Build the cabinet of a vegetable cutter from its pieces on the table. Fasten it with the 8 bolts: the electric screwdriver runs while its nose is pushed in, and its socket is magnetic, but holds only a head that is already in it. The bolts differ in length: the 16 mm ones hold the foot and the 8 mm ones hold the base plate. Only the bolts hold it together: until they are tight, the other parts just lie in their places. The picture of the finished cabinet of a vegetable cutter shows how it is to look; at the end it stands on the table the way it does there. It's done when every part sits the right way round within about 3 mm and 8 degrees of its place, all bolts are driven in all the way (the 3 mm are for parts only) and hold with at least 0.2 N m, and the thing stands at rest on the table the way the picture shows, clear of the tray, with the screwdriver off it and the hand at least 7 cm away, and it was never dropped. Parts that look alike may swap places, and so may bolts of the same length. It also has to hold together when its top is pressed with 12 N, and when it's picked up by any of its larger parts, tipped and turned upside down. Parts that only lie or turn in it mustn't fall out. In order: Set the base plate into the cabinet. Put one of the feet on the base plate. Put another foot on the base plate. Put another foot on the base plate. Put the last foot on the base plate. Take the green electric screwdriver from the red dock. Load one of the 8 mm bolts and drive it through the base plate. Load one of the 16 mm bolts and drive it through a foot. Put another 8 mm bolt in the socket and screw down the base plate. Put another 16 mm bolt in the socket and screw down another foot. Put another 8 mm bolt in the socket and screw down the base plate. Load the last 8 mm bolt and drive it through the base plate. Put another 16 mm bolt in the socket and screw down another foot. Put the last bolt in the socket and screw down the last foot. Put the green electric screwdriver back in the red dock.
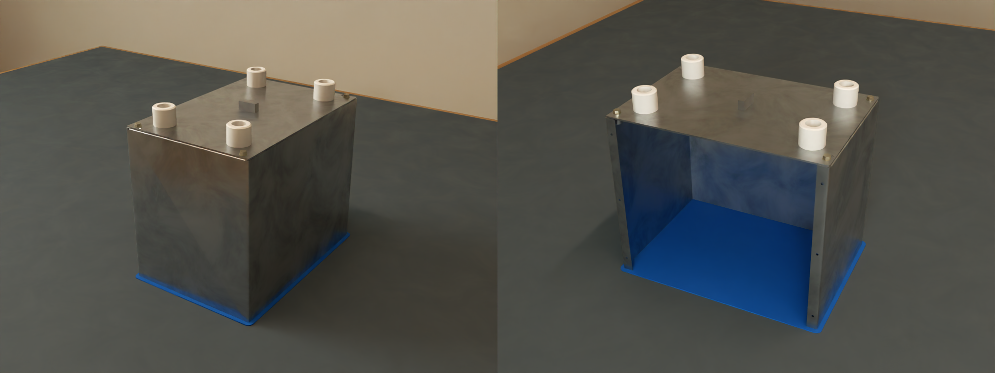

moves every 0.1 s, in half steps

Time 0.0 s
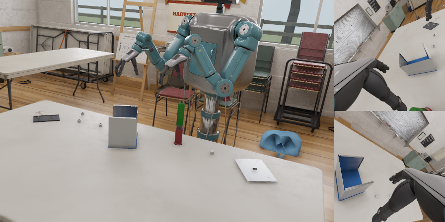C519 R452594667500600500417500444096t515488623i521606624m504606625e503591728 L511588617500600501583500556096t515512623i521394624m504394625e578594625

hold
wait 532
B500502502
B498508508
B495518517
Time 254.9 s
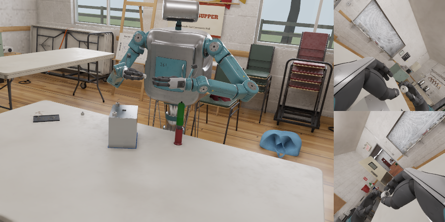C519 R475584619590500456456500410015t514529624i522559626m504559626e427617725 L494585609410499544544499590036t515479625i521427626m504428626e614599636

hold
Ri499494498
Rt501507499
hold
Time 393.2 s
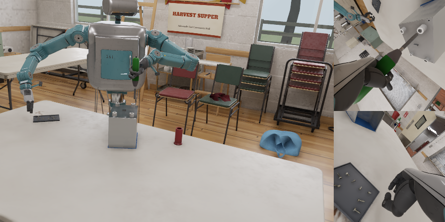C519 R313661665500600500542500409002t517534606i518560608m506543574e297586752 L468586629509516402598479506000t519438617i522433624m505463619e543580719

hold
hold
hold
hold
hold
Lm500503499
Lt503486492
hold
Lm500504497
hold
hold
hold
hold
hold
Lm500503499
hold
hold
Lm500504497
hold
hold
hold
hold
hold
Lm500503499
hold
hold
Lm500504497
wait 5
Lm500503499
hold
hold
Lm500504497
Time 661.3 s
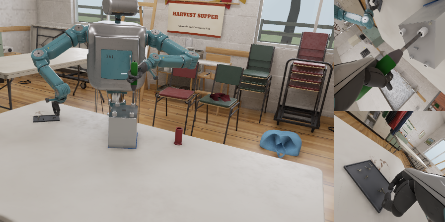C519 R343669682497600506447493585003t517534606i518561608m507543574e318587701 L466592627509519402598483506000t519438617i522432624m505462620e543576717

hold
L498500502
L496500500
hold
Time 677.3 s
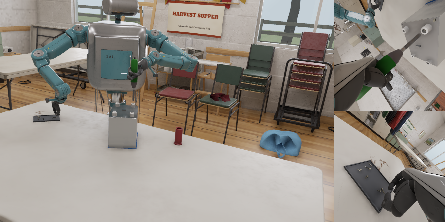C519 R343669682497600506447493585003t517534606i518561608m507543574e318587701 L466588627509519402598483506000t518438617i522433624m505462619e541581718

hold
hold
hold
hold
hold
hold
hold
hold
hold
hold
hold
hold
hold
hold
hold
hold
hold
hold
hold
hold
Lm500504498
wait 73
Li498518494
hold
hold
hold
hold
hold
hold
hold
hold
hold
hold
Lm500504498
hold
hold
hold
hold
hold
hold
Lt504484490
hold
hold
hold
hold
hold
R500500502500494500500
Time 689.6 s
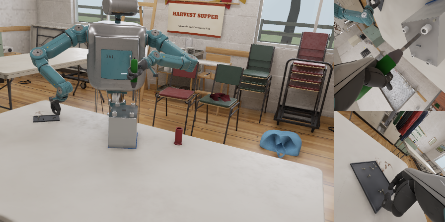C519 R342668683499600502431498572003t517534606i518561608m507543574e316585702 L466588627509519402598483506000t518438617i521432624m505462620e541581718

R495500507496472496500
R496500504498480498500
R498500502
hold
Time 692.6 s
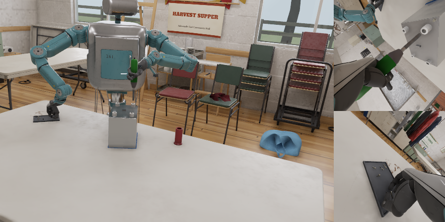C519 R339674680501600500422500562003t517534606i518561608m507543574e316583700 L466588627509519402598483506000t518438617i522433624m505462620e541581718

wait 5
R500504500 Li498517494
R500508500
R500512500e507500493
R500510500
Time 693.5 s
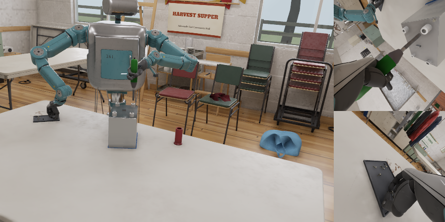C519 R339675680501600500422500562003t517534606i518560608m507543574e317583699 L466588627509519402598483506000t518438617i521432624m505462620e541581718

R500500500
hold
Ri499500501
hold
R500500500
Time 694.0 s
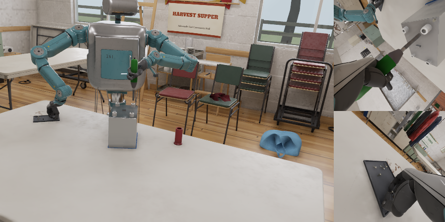C519 R339675680500600500422500562003t517534606i518560608m507543574e317583699 L466588627509519402598483506000t518438617i521432624m505462620e541581718

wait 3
Rt500503500i500496500
Rt500505500i501495500
Ri501495500
Ri501495500
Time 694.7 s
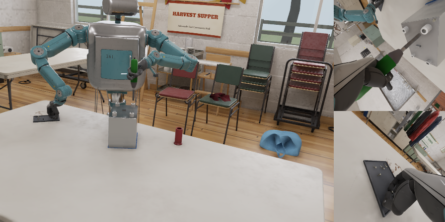C519 R339675680500600500422500562000t517537606i519556608m507543574e317583699 L466588627509519402598483506000t518438617i521432624m505462620e541581718

Ri500495500
Rt500501500
Rt500503500i500498500
R500502500t500499500
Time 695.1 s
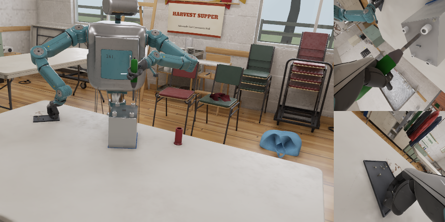C519 R339675680500600500422500562000t518539606i519552608m507543574e317583699 L466588627509519402598483506000t518438617i521432624m505462620e541581718

Rt500501499i500498499m500500499
Rm500500497
Ri500497499
Rm500500497
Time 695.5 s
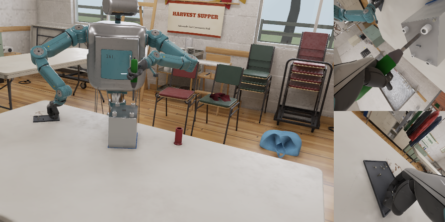C519 R339675680500600500422500562000t517539606i519551608m507543571e317583699 L466588627509519402598483506000t518438617i521432624m505462620e541581718

Rm500500497
R502504500
hold
hold
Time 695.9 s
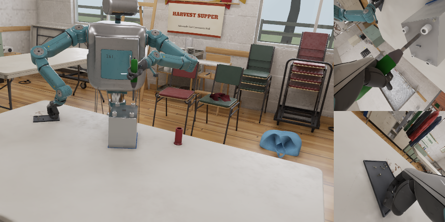C519 R339675680500600500422500562000t517538606i519551608m507543569e317583699 L466588627509519402598483506000t518438617i521432624m505462620e541581718

R500502500
hold
hold
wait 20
Rt501502499
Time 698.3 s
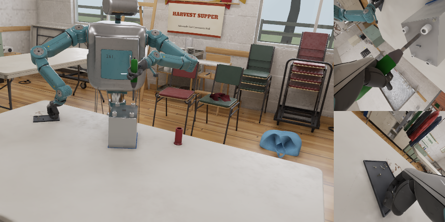C519 R339675680500600500422500562000t517538606i519551608m507543569e317583699 L466588627509519402598483506000t518438617i521432624m505462620e541581718

hold
hold
Rt500502499
hold
hold
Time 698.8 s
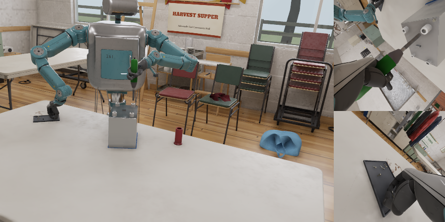C519 R339675680500600500422500562000t518538606i519551608m507543569e317583699 L466588627509519402598483506000t518438617i521432624m505462620e541581718

hold
hold
hold
hold
hold
hold
Lt504484490
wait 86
Rt499502499
hold
hold
Rt500502499
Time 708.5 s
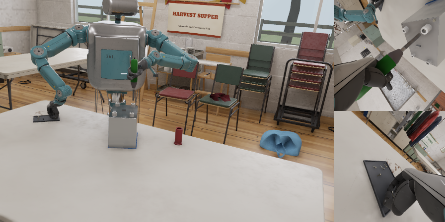C519 R339675680500600500422500562000t517538606i519551608m507543569e317583699 L466588627509519402598483506000t518438617i521432624m505462620e541581718

hold
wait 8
R502486500 L492500501508500503500
R506464499500504500500 L482504502517500504500
R518452498500516500500 L476504501523500508500
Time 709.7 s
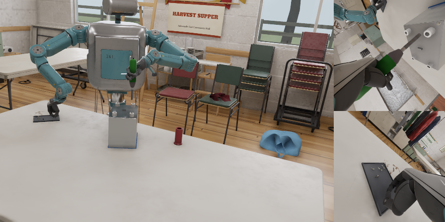C519 R340670680500600500423501564000t517538606i519551608m507543569e316581699 L464589627508526404599485504000t518438617i521432624m505462620e540581717

R532456498500528500500 L472506501527498509500
R540460498502536500500 L472502501527498509500
R540464498502538500500 L470498501527500509500
R540468498502538500500 L472494499527500509500
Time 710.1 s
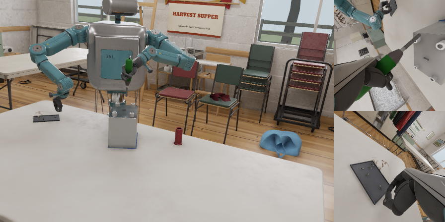C519 R347662680501600500439500580000t517538606i519551608m507543569e317579698 L458590627507542410599490503000t518438617i521432624m505462620e536578710

R542470497502538500500 L474492499529498509500
R544468497500538500500 L472490499529498509500
R542468499500538500500 L472486499527498509500
R542468499502538500500 L472486499527498511500
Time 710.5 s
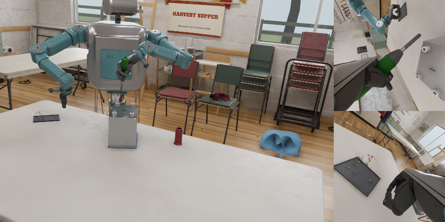C519 R357655679500600501467500595000t517538606i519551608m507543569e319579696 L452589627505561421600496503000t518438617i521432624m505462620e531574704

R540468498502538500500 L472486501527500511500
R540466498500538500500e503488494 L472490501527500509500
R542466497500538498500 L472492501527500509500
R542468497502538498500 L472496501527498509500
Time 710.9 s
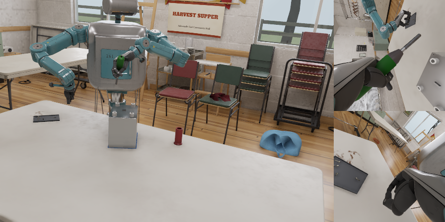C519 R366647679501600501495499600000t517538606i519551608m507543569e319577695 L445588628500576435600502503000t518438617i521432624m505462620e525571699

R542470499502538500500 L472502499527498509500
R542468499502538500500 L473508497527498509500
R542468497500538498500 L473512497527500509500
R540468498500538500500 L474518499527500509500
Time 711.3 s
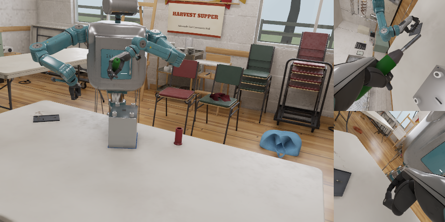C519 R376641678501600501523499597000t517538606i519551608m507543569e319576694 L439591628496587451600508504000t518438617i521432624m505462620e519570694

R540468498500538500500i501498498 L472526499527498509500
R542468499502538498500 L474536499527498509500
R540468500502538498500e494488499 L472544499527498509500
R542468499500538498500 L472552497527498509500
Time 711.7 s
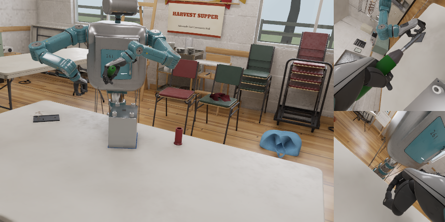C519 R384634678502600502550498587000t517538606i520551608m507543569e319575694 L433600629490594469599513508000t518438617i521432624m505462620e511573692

R542468497500538500500 L473558497525500509500
R540466498502536500500t501502500 L476562499523500510500
R540466500502536498500 L476566501523498510500
R540468500500538498500 L477560507521498508500
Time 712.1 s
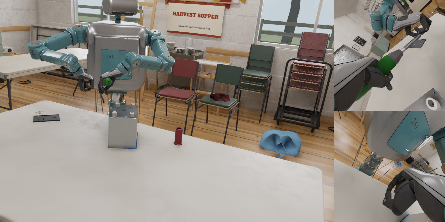C519 R392627678502600502569497572000t518538606i520551608m507543569e318573694 L428612629485597484598517511000t518438617i521432624m505462620e503579691

R542468497500538500500 L477552515517500504500
R542468499500538500500 L481536524510500503500
R542468499502538498500 L485518530
R538468500502536498500t500502499 L490508533
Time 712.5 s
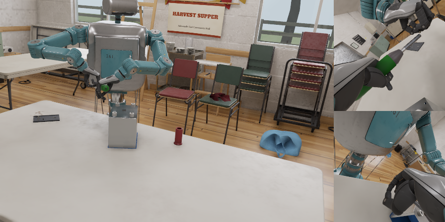C519 R402620677503600502588497547000t518538607i520551608m507543569e318572694 L423621634482598492597519513000t518438617i521432624m505462620e501584693

R536472498500532498500 L490504533
R524482499500522500500e501486494 L492502523e513502505
R510492499
R502498500
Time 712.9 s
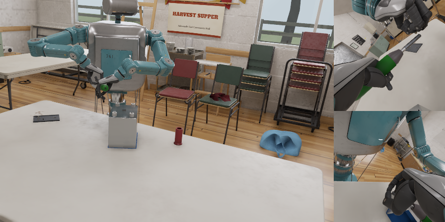C519 R406616677503600501594497535000t518539607i520551608m507543569e318569692 L422622638482598492597519513000t518438617i521432624m505462620e503585694

R500502502500500498500
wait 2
Li500517495
hold
Ri500498499
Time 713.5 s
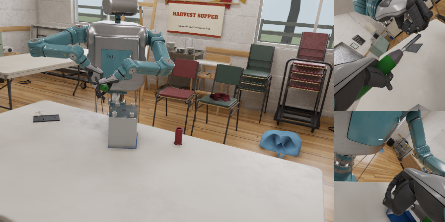C519 R406617677504600501593496535000t518539607i520551608m507543569e318569693 L422622638482598492597519513000t518438617i522433624m505462620e503585694

Li498516495
hold
hold
Li499516494
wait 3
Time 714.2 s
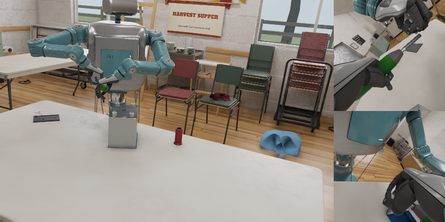C519 R406617677504600501593496535000t518539607i520551608m507543569e318569693 L422622638482598492597519513000t519438617i523433624m505462620e503585694

hold
hold
hold
hold
hold
hold
hold
hold
hold
hold
hold
Lt504484490
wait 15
Lt505483490
hold
hold
Li498516495
hold
hold
Lt504483489
hold
hold
hold
hold
hold
hold
hold
Rt501502498
Li498517494
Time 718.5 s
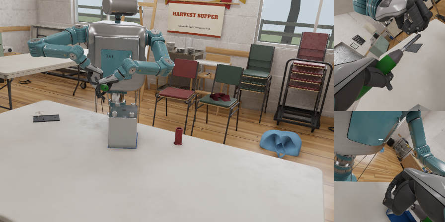C519 R406617677504600501593496535000t518538606i520551608m507543569e318569693 L422622638482598492597519513000t519438617i522433624m505462620e503585694

hold
hold
hold
hold
hold
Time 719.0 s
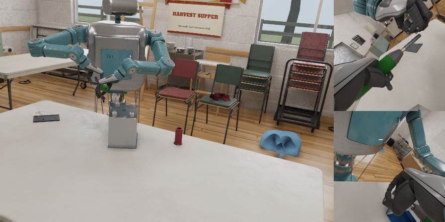C519 R406617677504600501593496535000t518538606i520551608m507543569e318569693 L422622638482598492597519513000t519438617i522432624m505462620e503585694

hold
Rt500502499
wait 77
L498496498
R498500500498496498500 L492494497
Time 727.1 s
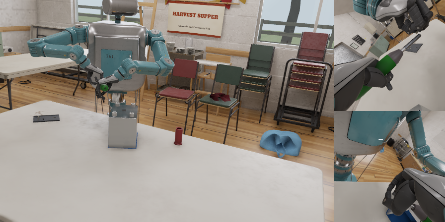C519 R406617677504600501593496536000t518538606i520551608m507543569e318569693 L422622638482598492597519513000t519438617i522433624m505462620e503585694

R498500500498494496500 L487492495
R498500500496494496500 L487492493
R498500498496494496500 L487492495
R500500500498494496500 L490492497
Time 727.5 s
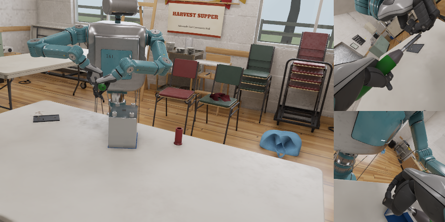C519 R406617677507600499591494540000t518538606i520551608m507543569e317570693 L419621637482598492597519513000t519438617i522432624m505462620e500584692

R500500500498494496500 L492494501
R500496500t499502499
Lt504484490
hold
